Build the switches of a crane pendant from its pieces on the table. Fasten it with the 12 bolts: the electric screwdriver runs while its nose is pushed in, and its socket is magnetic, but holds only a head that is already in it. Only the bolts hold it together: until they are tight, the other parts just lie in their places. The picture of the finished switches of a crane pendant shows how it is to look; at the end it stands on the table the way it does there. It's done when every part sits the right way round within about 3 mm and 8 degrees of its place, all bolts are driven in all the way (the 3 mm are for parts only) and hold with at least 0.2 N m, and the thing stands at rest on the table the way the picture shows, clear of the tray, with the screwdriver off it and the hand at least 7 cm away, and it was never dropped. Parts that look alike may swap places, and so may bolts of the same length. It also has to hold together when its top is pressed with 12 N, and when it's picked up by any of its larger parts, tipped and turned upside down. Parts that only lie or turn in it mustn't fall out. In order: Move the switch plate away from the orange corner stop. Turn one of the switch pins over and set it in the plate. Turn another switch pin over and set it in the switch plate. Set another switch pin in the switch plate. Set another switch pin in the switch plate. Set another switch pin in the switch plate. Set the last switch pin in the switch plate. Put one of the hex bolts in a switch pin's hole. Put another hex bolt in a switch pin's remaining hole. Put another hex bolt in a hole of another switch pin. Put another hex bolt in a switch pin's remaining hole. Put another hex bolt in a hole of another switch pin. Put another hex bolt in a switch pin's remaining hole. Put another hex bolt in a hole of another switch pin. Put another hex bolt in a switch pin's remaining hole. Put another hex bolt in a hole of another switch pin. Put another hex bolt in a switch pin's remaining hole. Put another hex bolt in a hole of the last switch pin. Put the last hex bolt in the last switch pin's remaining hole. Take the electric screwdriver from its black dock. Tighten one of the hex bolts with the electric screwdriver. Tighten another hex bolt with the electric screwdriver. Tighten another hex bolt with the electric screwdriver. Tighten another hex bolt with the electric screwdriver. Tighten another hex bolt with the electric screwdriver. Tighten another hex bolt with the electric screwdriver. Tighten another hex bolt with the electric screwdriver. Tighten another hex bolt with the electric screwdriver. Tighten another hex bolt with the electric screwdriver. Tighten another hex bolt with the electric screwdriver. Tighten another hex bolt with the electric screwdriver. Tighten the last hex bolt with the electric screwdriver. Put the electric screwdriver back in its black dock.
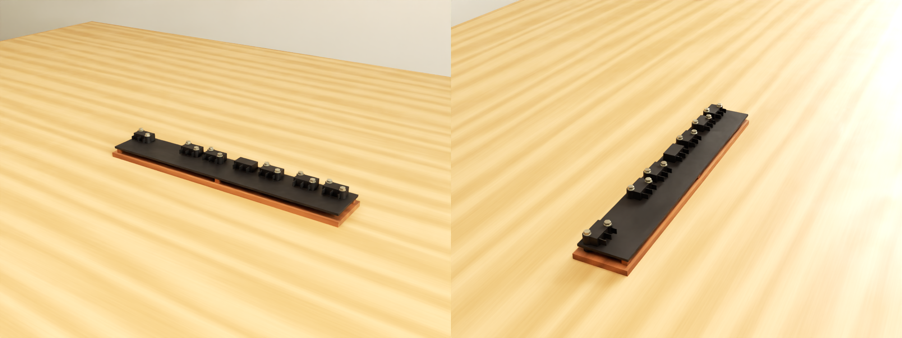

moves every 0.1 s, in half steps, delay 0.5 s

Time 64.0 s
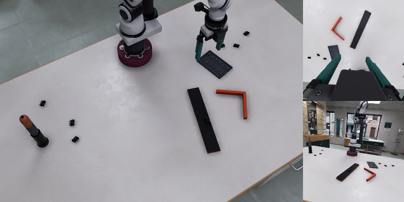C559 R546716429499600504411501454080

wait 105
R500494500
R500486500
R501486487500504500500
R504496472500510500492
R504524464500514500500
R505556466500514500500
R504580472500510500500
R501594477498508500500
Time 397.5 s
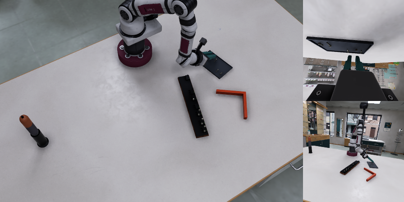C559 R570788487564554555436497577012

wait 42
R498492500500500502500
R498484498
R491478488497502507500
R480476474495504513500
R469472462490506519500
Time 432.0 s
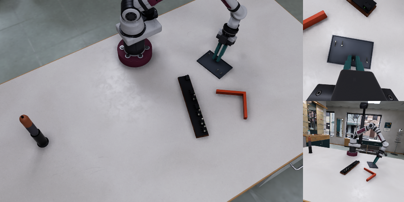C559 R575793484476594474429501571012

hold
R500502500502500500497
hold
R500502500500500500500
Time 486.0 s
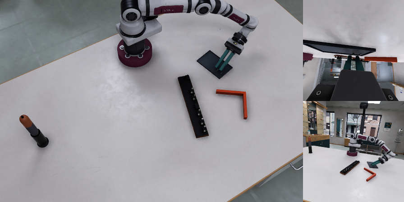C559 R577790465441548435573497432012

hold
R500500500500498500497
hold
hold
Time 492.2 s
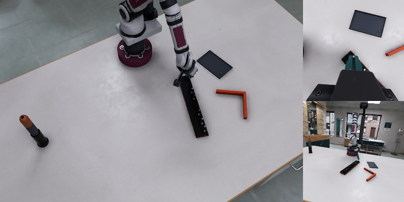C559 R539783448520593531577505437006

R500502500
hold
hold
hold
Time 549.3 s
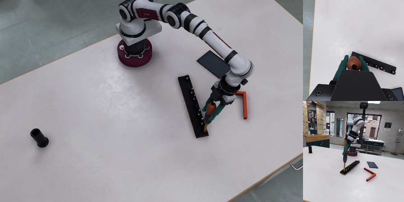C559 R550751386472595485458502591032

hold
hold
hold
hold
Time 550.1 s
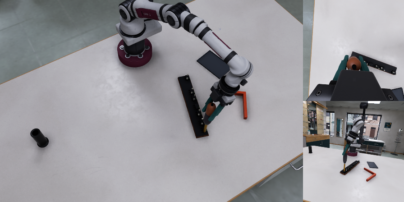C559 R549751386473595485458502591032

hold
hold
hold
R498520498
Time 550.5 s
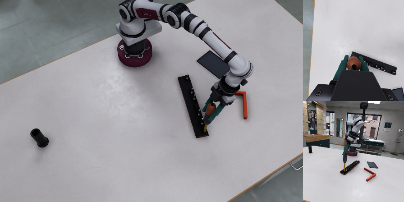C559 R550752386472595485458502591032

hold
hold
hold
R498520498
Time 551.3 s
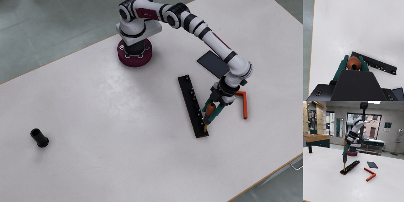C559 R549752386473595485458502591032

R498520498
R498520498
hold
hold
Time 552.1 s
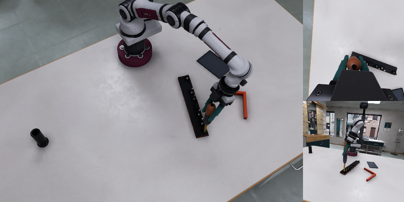C559 R549752386473595485458502591032

hold
hold
R498522498
hold
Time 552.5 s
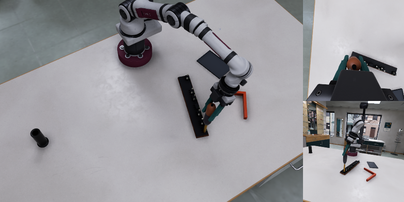C559 R549752386473595485458502591032

hold
hold
R498520500
hold
R498522498
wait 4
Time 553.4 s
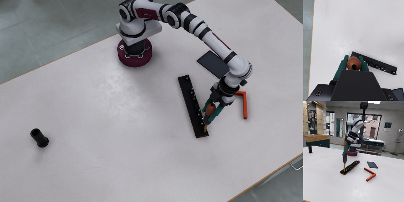C559 R549752386473595485458502591032

hold
hold
hold
hold
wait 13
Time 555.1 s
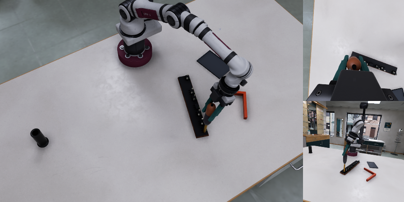C559 R549752386473595485458502591032

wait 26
R500516500
R500506502500500500500
R500502508494500499500
R498498519487500497500
R494500528483500496500
R493504534480500494500
R492506537481500496500
R492506539481500496500
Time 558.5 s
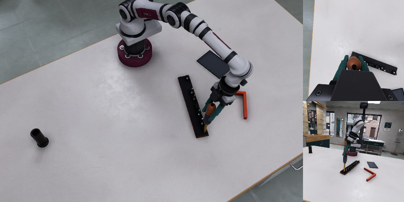C559 R549752387473595483458504591032

R492508539481502496500
R492510539483502496500
R492512537485500497500
R491510535487500497500
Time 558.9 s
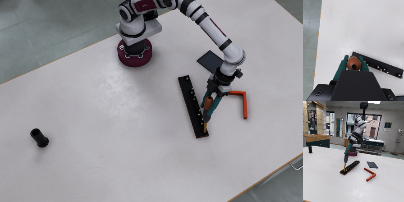C559 R548752393476591467458521588032

R492510530489502498500
R495510522489502498500
R499504515493500497500
R499494506
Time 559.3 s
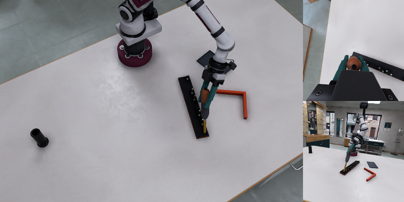C559 R547755400480584449459540582032

R502482498506500501500
R506470490511500504500
R508462480520502506500
R509460467528502506500
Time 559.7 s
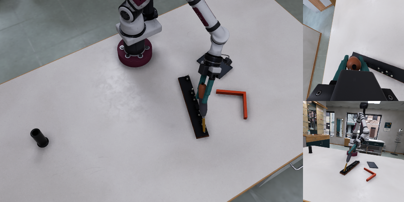C559 R546756405482579441460549578032

R511466459532500507500
R515472456537500508500
R515480458535500509500
R514486460530498508500
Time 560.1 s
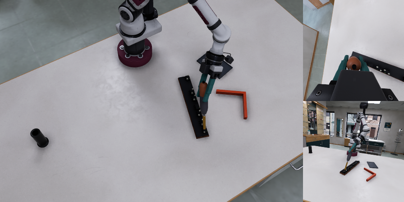C559 R547751403479584450460540583032

R510492469521498504500
R506496482513498501500
R502496491
hold
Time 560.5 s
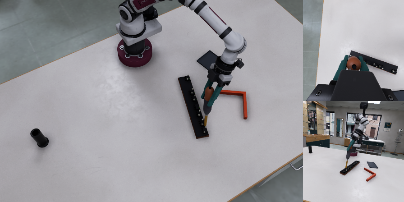C559 R550744395474593475459512590032

hold
hold
hold
hold
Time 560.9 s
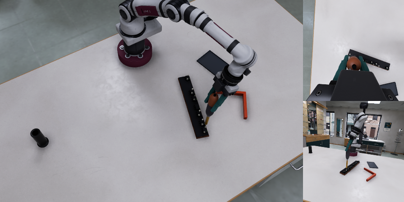C559 R551743391473595486458501591032

hold
hold
hold
hold
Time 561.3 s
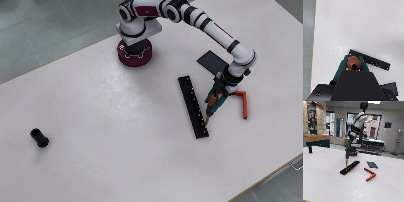C559 R551743391473595486458501591032

hold
hold
hold
hold
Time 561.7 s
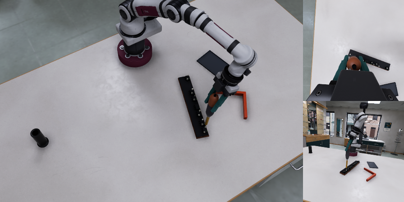C559 R551743391473595486458501591032

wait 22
R500500500
R502512500
R506526499
R506516499
R504498499
R502496500
R500502500
R498506500
R498506500
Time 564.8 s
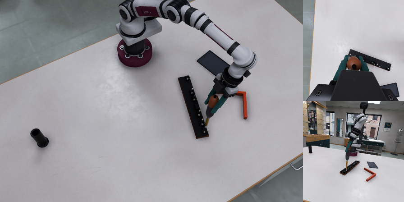C559 R552747391472595486458501591032

R498504500
R498502500
R500502500
R500502500
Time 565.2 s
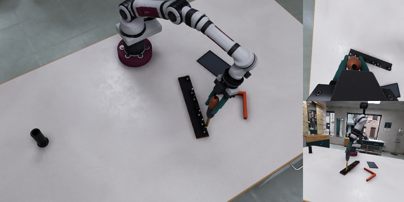C559 R552747391473595486458501591032

hold
R500500500
R500502500
hold
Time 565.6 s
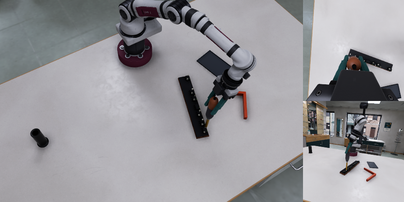C559 R551748390473595486458501591032

R498502500
R498502500
R500502500
R500504500
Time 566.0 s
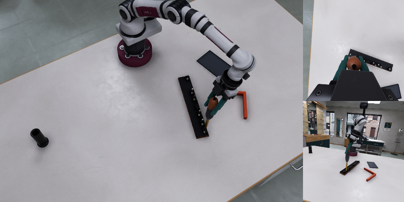C559 R552749390473595486458501591032

hold
R498504500
hold
hold
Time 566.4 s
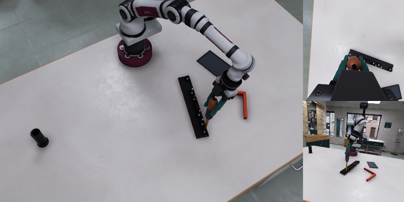C559 R551749390473595486458502591032

R500504500
hold
hold
hold
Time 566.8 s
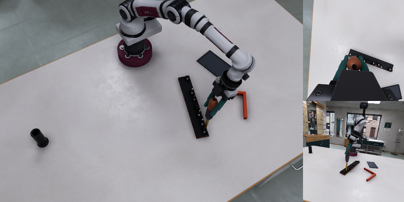C559 R551750390473595486458502591032

hold
hold
R498504500
hold
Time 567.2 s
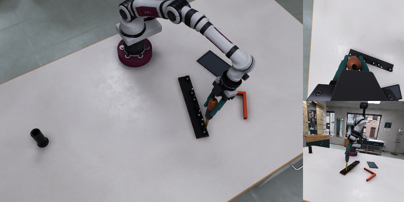C559 R551750390473595486458502591032

hold
hold
hold
hold
R500506500
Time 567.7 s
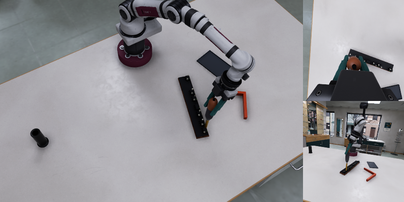C559 R551750390473595486458502591032

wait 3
R498504500
hold
hold
R500506500
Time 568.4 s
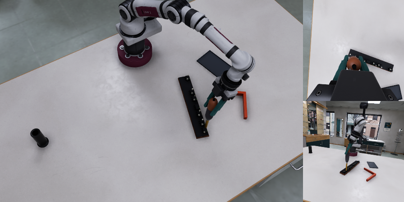C559 R551750390473595485458502591032

hold
R500506500
hold
hold
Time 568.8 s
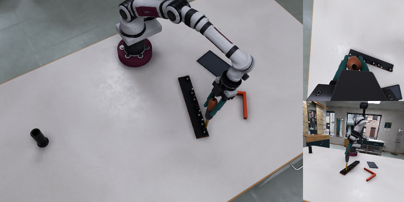C559 R551750390473595486458502591032

hold
hold
hold
hold
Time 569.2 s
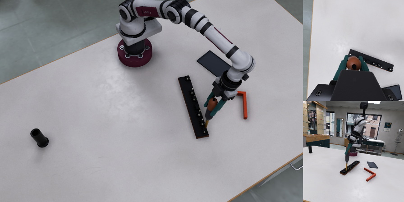C559 R551750390473595486458502591032

hold
hold
R500506500
hold
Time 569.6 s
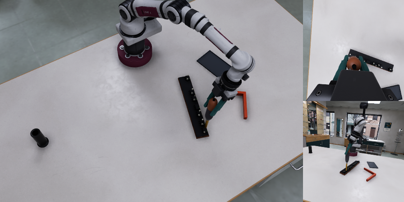C559 R551750390473595486458502591032

R500506500
hold
R498508500
hold
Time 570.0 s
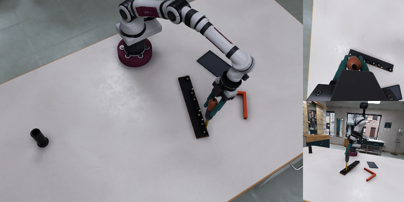C559 R551750390473595486458502591032

hold
hold
R500506500
hold
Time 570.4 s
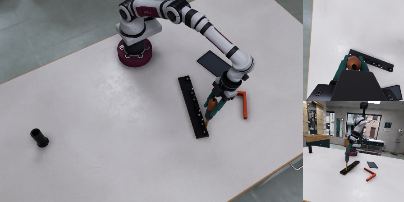C559 R551751391473595486458502591032

hold
hold
hold
hold
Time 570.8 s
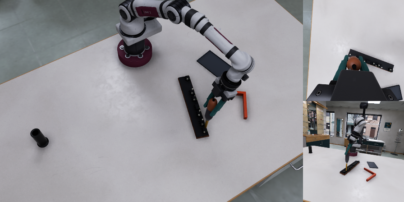C559 R551751390473595486458502591032

hold
hold
R500506500
R500510500
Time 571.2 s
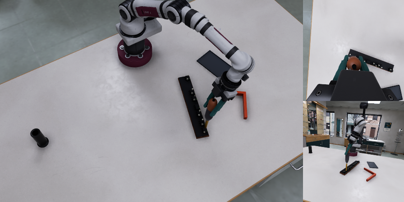C559 R551751391473595486458502591032

R500512500
hold
R500510500
hold
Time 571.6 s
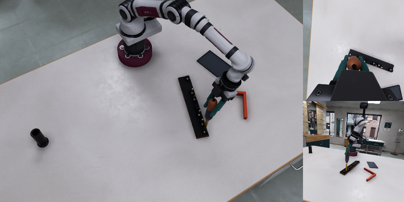C559 R551751390473595486458502591032

R500512500
hold
hold
hold
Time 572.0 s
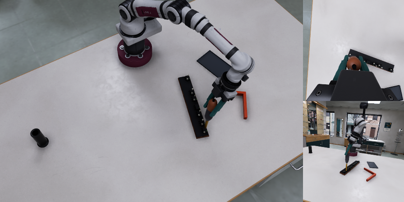C559 R551751391472595486458501591032

hold
hold
hold
hold
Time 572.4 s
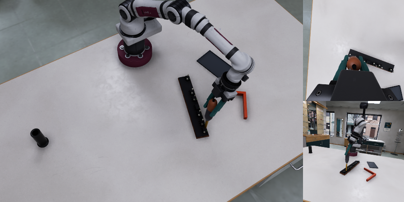C559 R551752391472595486458501591032

R498512498
hold
hold
R500510500
